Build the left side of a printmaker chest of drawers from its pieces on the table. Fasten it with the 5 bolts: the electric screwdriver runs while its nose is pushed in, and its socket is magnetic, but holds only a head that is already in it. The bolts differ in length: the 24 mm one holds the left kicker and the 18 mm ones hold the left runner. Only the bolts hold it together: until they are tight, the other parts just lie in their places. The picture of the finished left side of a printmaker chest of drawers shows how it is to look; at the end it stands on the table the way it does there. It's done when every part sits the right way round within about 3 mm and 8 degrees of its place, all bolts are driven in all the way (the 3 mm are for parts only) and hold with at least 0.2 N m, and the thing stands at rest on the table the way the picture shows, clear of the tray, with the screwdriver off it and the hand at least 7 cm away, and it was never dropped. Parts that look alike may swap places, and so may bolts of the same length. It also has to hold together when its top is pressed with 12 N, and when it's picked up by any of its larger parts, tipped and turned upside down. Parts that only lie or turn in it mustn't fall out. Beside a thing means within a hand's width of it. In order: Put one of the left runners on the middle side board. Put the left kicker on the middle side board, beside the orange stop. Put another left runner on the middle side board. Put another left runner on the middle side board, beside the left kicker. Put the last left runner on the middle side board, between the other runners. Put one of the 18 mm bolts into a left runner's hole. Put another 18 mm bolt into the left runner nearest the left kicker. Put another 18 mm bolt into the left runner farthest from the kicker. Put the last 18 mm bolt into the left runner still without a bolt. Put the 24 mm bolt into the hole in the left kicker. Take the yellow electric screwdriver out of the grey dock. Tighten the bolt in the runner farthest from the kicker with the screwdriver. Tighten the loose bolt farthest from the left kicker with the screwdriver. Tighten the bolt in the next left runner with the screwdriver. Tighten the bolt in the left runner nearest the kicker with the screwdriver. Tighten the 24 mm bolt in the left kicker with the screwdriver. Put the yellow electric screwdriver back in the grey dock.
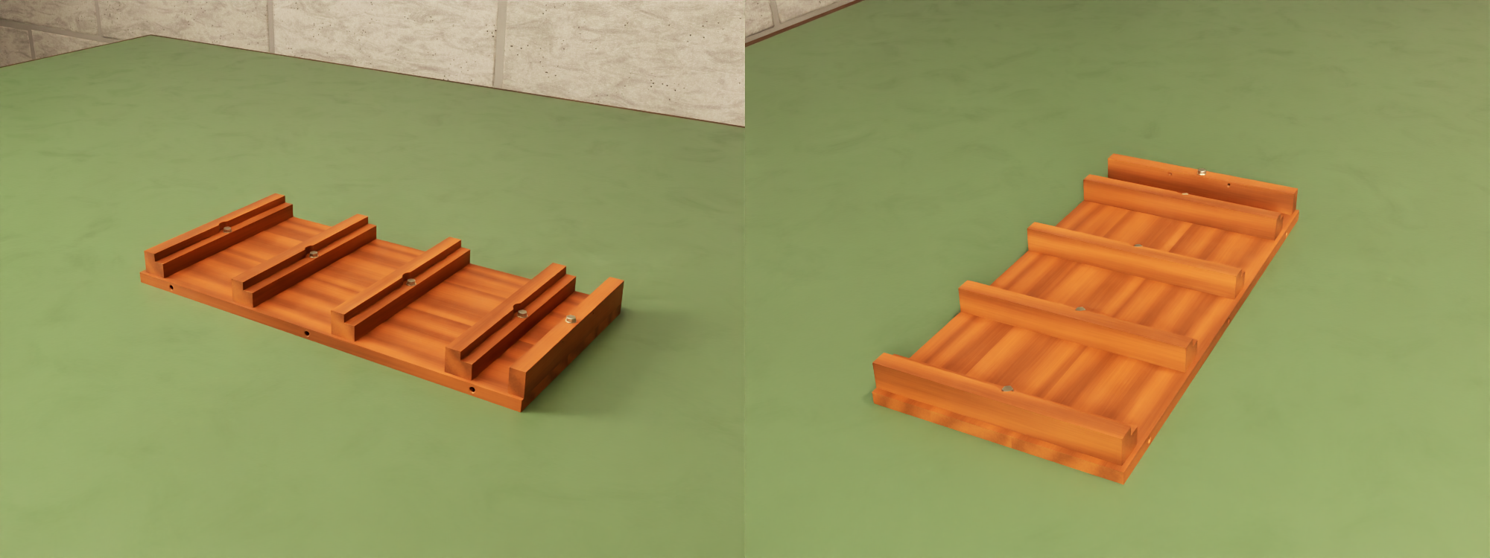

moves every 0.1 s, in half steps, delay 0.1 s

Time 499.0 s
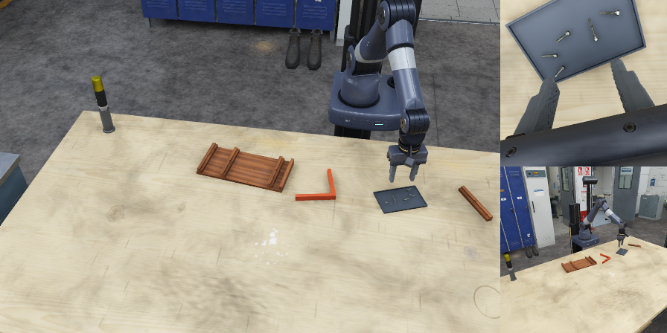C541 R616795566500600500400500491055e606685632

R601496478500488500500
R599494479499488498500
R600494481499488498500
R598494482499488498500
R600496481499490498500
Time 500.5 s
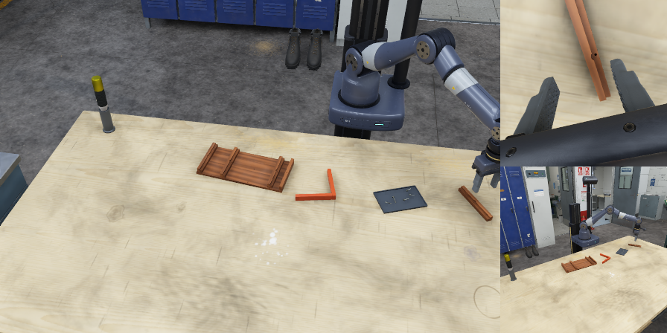C541 R675793554500600500405500469055e635706623

hold
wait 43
R498500501499500498485
R497508499
R496522495
R494540492500498500500
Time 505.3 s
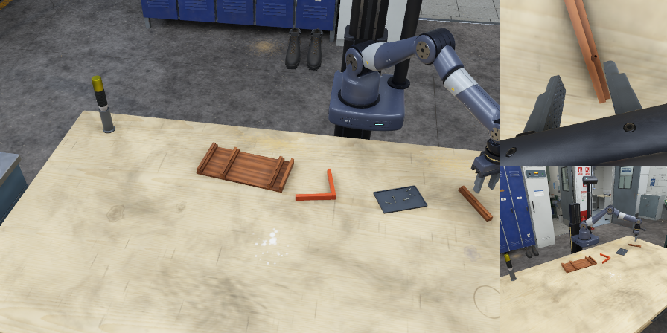C541 R675794553500600500405500468040e635706623

R493548490
R492550493500498500500
R495544494
R497534499
R498524501
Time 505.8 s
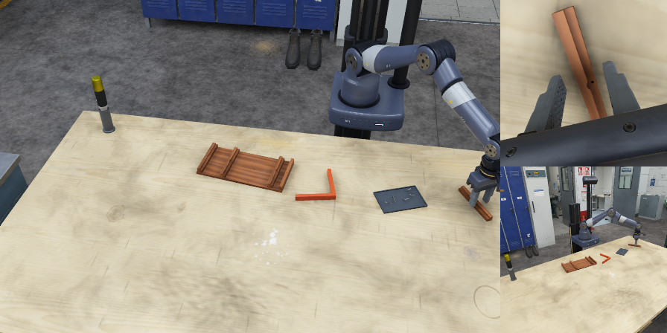C541 R673807551500600500406500467040e636713619

R499516503
R499508503
R499502503
hold
hold
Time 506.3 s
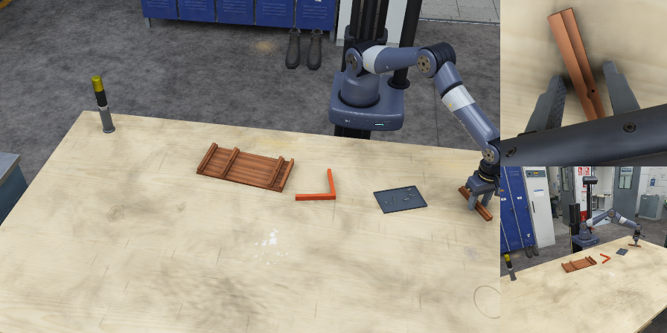C541 R673811551500600500406500467040e637715618

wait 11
R498498501500498500460
hold
hold
R499498503
hold
hold
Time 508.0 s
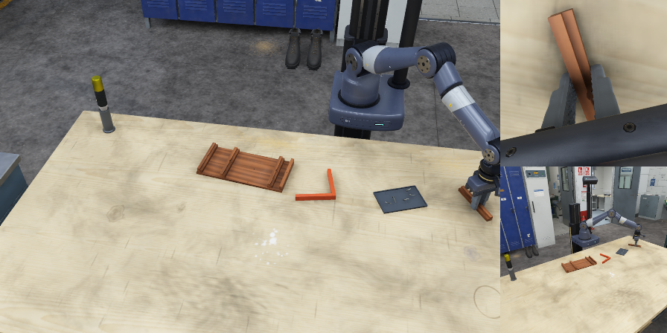C541 R673811551500600500406500466018e637715618

hold
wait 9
R499492503
R499482503
R487470504500508500500
R465460510500522500500
